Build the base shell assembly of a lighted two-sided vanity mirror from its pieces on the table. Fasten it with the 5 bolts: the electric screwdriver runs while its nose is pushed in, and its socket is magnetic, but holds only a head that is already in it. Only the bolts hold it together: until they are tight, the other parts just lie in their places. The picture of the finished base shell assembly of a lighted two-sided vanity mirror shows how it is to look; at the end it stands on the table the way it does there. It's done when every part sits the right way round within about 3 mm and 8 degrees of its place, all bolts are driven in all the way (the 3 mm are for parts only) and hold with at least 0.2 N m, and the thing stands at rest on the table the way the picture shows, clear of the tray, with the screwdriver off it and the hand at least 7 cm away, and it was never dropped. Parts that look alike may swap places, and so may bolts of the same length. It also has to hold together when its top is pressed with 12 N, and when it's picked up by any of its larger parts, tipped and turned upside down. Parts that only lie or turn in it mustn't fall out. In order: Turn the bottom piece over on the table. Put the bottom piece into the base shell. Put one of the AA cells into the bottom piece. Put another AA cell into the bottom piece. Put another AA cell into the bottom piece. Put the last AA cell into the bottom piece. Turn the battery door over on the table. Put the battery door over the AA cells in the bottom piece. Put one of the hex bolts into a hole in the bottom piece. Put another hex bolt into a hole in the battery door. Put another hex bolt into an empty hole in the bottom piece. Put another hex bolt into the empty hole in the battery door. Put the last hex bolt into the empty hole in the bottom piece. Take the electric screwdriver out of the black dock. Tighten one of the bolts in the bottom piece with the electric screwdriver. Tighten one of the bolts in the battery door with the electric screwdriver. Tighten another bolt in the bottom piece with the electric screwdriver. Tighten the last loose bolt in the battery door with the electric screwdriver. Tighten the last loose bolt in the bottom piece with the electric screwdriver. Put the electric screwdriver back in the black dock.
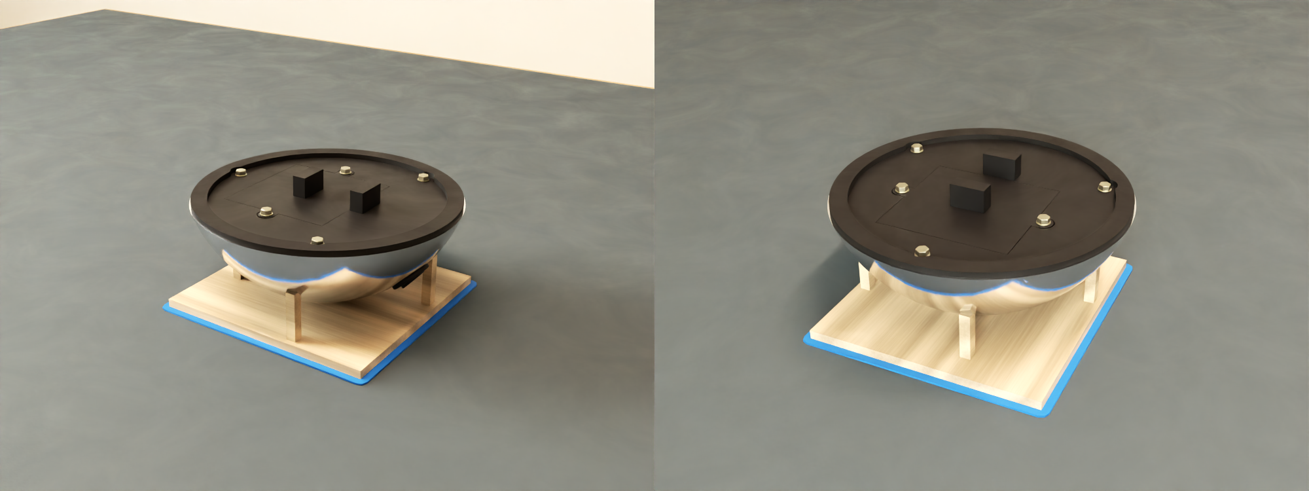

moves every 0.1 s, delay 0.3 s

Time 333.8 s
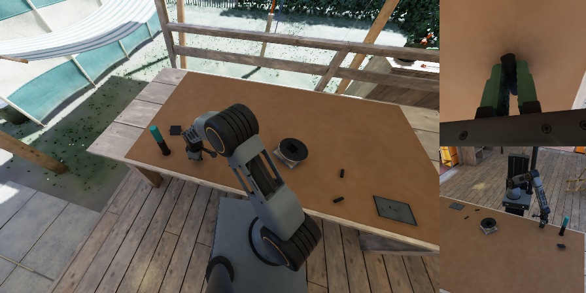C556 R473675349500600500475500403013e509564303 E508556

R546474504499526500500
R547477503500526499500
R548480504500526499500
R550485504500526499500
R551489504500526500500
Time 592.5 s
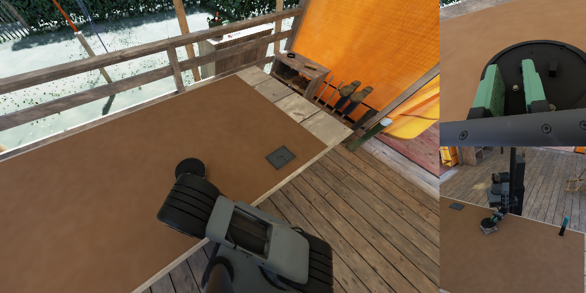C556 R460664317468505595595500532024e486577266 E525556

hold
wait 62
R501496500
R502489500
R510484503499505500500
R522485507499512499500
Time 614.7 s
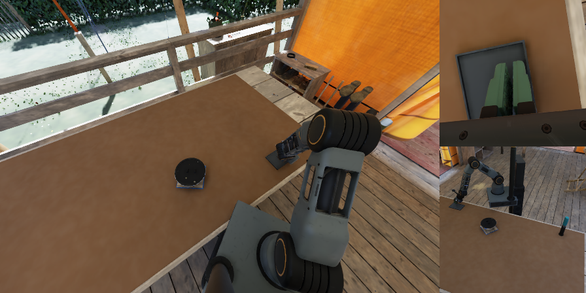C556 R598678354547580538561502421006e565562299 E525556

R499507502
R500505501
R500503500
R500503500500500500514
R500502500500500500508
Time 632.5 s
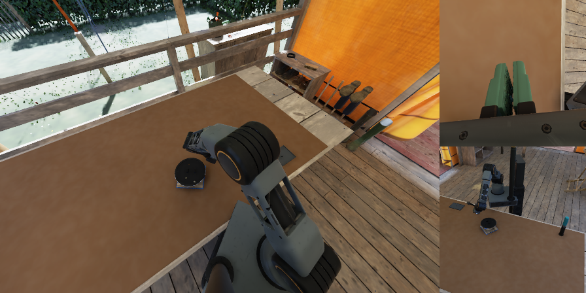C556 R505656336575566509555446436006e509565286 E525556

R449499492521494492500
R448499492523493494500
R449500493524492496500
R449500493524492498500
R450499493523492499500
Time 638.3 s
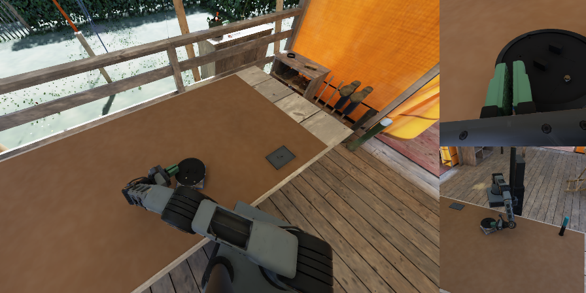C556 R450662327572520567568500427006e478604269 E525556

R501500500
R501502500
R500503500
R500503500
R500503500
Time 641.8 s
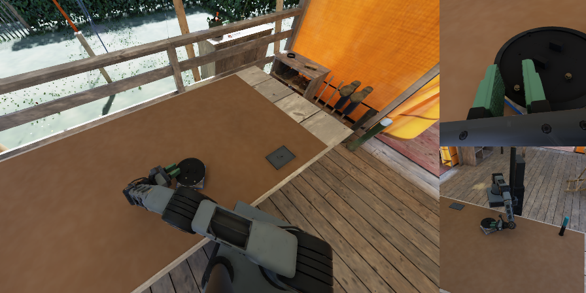C556 R450664327572519567568500427024e478606269 E525556

hold
hold
hold
hold
hold
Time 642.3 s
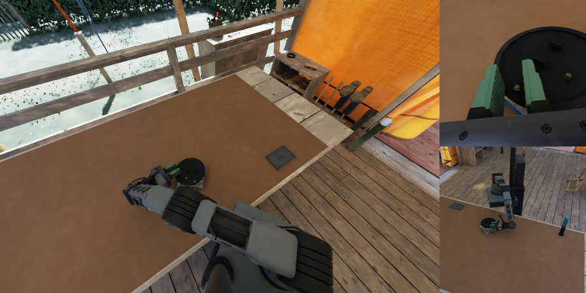C556 R450664327572519567568500427024e478606269 E525556

hold
hold
hold
hold
hold
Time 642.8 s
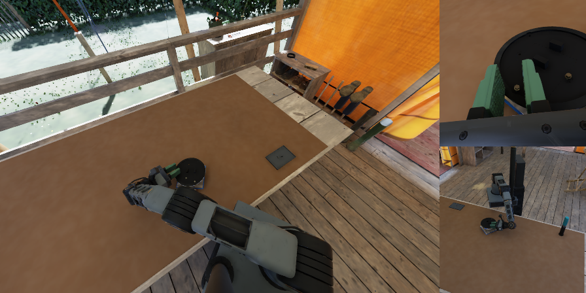C556 R450664327572519567568500427024e478606269 E525556

hold
hold
hold
hold
hold
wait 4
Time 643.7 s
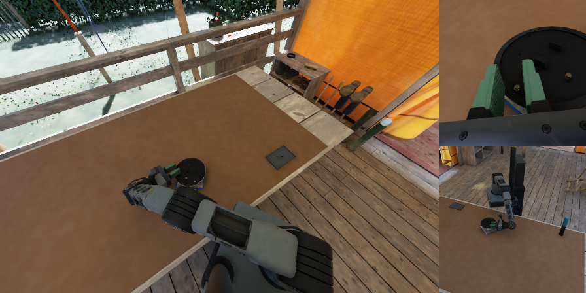C556 R450664327572519567568500427024e478606269 E525556

hold
hold
hold
hold
hold
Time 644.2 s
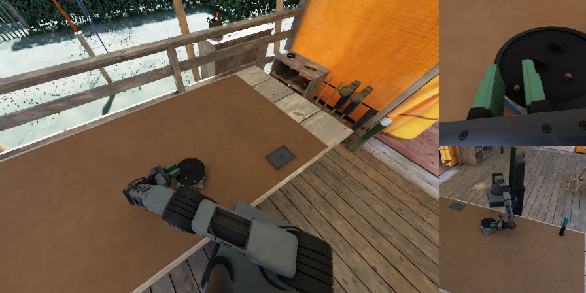C556 R450664327572519567568500427024e478606269 E525556

hold
hold
hold
hold
hold
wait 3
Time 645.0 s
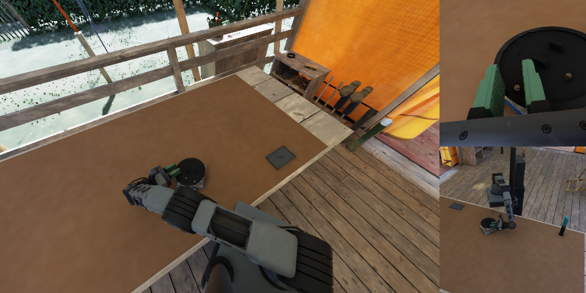C556 R450664327572519567568500427024e478606269 E525556

hold
hold
hold
hold
hold
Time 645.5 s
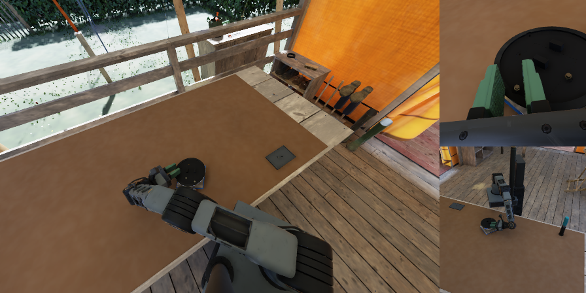C556 R450664327572519567568500427024e478606269 E525556

hold
hold
hold
hold
hold
hold
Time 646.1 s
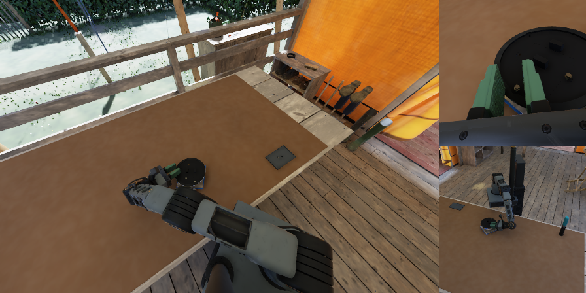C556 R450664327572519567568500427024e478606269 E525556

hold
hold
hold
hold
hold
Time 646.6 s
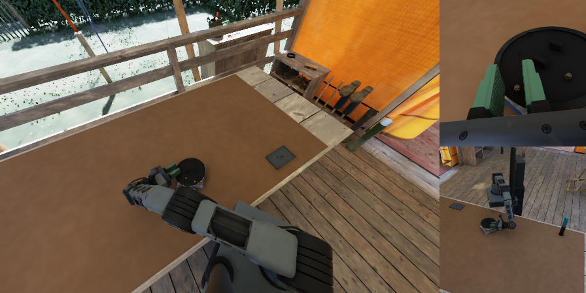C556 R450664327572519567568500427024e478606269 E525556

hold
hold
hold
hold
hold
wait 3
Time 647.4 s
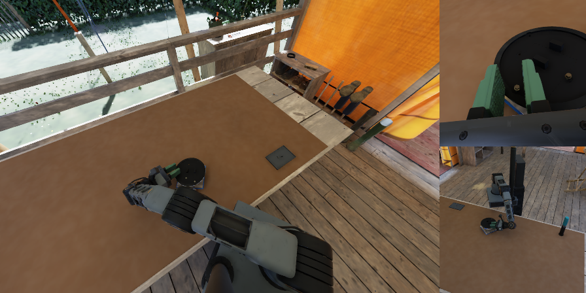C556 R450664327572519567568500427024e478606269 E525556

hold
hold
hold
hold
R501494500
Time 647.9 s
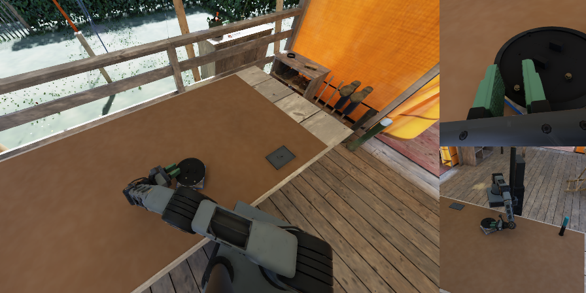C556 R450664327572519567568500427024e478606269 E525556

R503486500499501500500
R514482502495503500500
R527485505489506500500
R540489507484509501500
R548492508481510502500
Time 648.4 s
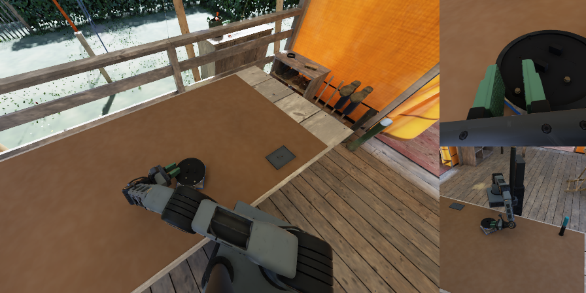C556 R451660327573520566567499426024e479600270 E525556

R552494508479511504500
R552496508479511505500
R551497508481511506500
R551498508482510508500
R551498508483510509500
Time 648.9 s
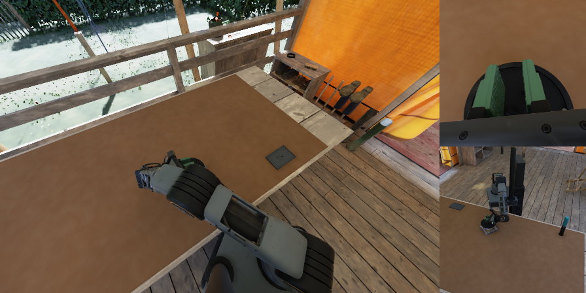C556 R473655331580540544556477420024e491579278 E525556

R550500508484509510500
R550501508485509511500
R550501507487509512500
R550501508489508513500
R550501508490508514500
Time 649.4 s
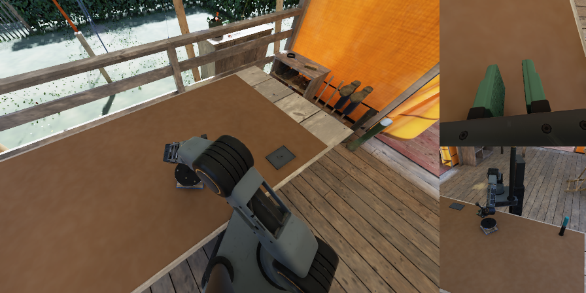C556 R499655336577562515547460421024e508566285 E525556

R550501508492508514500
R549501509493508514500
R549501510495508514500
R549501511496507515500
R548501511498507514500
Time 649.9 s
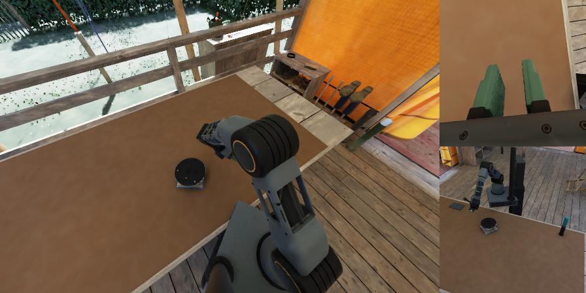C556 R525656340560579491545457422024e527558290 E525556

R549503511500508514512
R549506511502508514500
R548510511503508513500
R547514512504508512500
R545517512505508512500
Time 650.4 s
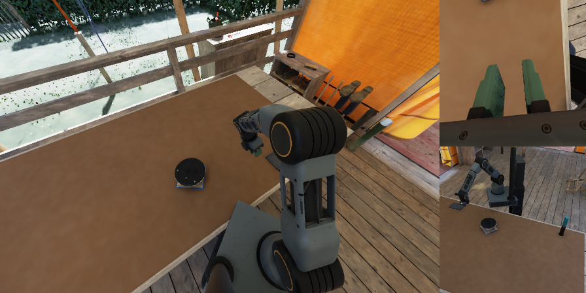C556 R551657346535592481545465417024e545555293 E525556

R545520511507508510500
R544523511508508509500
R542523511509508508500
R539522511509508506500
R533518508508507504500
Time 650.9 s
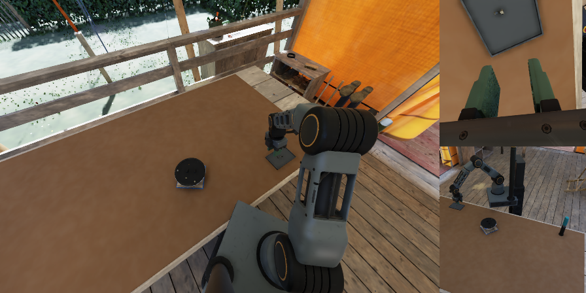C556 R575666352512598486538482409036e561560298 E525556

R527515507506506503500
R520511505505504502500
R513507504503502501500
R506504502502501500500
R502501501
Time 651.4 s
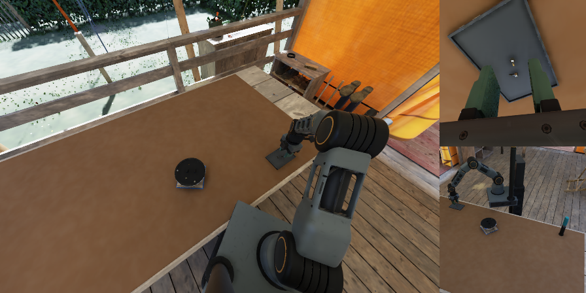C556 R592675356501600498527498404036e572567300 E525556

hold
hold
hold
hold
hold
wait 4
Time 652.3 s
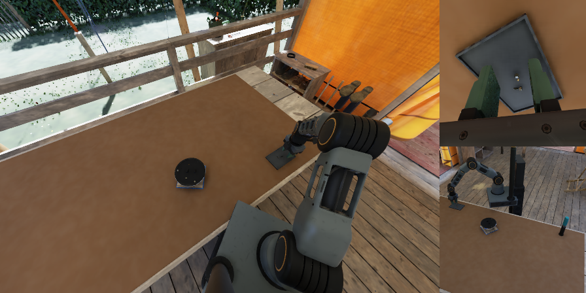C556 R595677357501600500526500403036e573567301 E525556

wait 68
R499502499500500500478
R497507498
R495512498
R496514499
R498512499
R500508500
R500505500
R500503500
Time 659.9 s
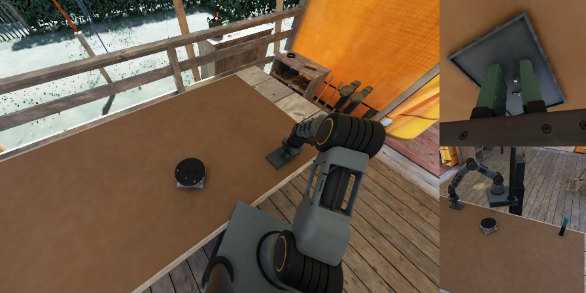C556 R593682357501600500526500403014e573570302 E525556

R500502500
hold
hold
R500500500500500500486
hold
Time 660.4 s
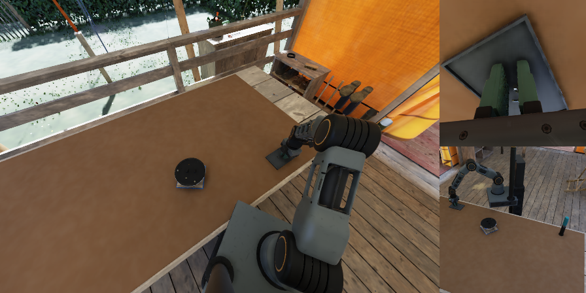C556 R593684357501600500526500403014e574571303 E525556

hold
hold
hold
hold
hold
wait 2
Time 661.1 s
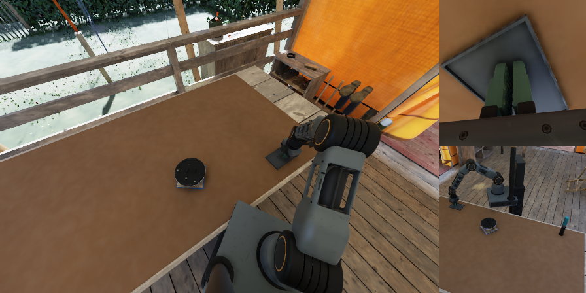C556 R593684357501600500526500403006e573571303 E525556

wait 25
R500497500
R499490500
R495484499499503501500
R484483497497511503500
R472486496495519506500
R460489494493526508500
R452492492491530509500
R447493491488532509500
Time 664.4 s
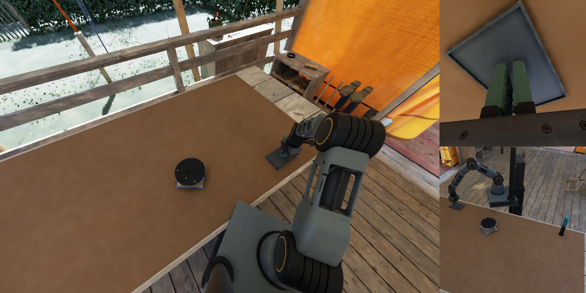C556 R589678356498600498515498401006e570567301 E525556

R445492491487533509500
R445492492485532508500
R446492491484531508500
R446493491482530507500
R446492491480529506500
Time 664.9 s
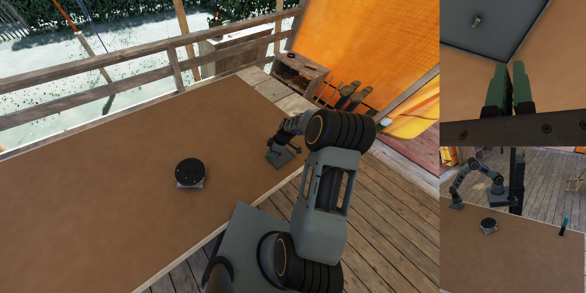C556 R563673352479597485463478409006e562564301 E525556

R445492491478528505500
R445491491477527504500
R445491491476525503500
R446491491475524502500
R446491492474522502500
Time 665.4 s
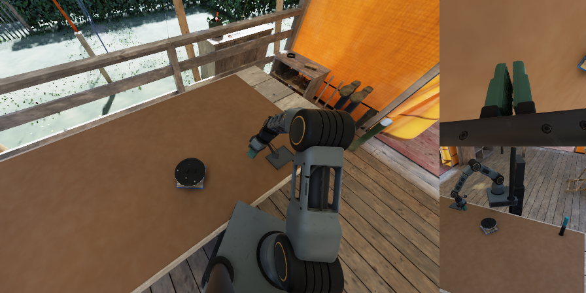C556 R535669347459586469429449452006e553566303 E525556

R446490492473521501500
R447491491471519499500
R447490491470517498500
R446490492470515497500
R446490492469513496500
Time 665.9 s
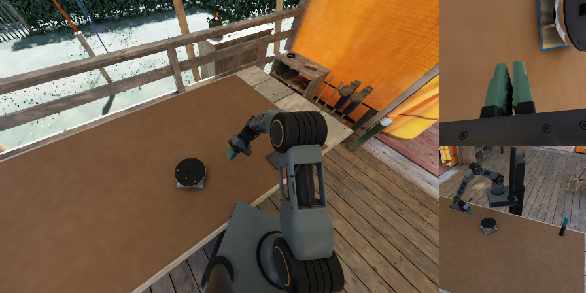C556 R507664342442567453421439510006e542571306 E525556

R446491492468510496500
R448490492468508495500
R452491492470506494500
R457491492473505494500
R464494494477503494500
